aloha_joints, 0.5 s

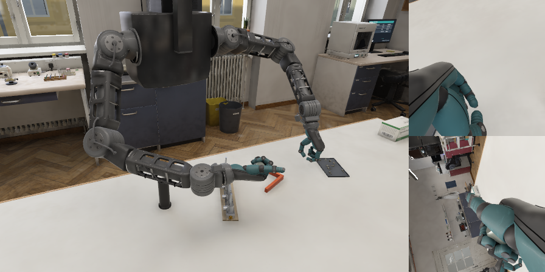R joints 26 22 -45 83 136 -38 40, 538 50 279, -15 83 54, 67 49 -56, 0, tips 66 95 79, 21 35 71, 5 31 63, -11 34 68. L joints 25 81 -61 102 66 -35 42, 425 426 63, -23 -23 -95, -95 -14 26, 0, tips 18 -36 106, 18 -58 108, 6 -44 74, -10 -40 66. Torso joints 416. Base. Camera 997 -493 685, -74 49 -46, 55 84 1
[0.441, 1.411, -1.060, 1.786, 1.143, -0.603, 0.735, 0.00, 0.018, -0.036, 0.106, 0.018, -0.058, 0.108, 0.006, -0.044, 0.074, -0.010, -0.040, 0.066, 0.453, 0.392, -0.780, 1.441, 2.367, -0.663, 0.696, 0.00, 0.066, 0.095, 0.079, 0.021, 0.035, 0.071, 0.005, 0.031, 0.063, -0.011, 0.034, 0.068, 0.416, 0.000, 0.000, 0.000]

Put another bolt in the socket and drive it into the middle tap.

[0.321, 1.446, -1.044, 1.707, 0.627, -0.660, 1.515, 0.01, 0.018, -0.036, 0.106, 0.018, -0.058, 0.107, 0.006, -0.044, 0.074, -0.010, -0.040, 0.066, 0.589, 0.266, -0.850, 1.137, 2.395, -0.500, 1.003, 0.00, 0.063, 0.096, 0.080, 0.022, 0.037, 0.064, 0.005, 0.035, 0.057, -0.011, 0.036, 0.062, 0.416, 0.000, 0.000, 0.000]
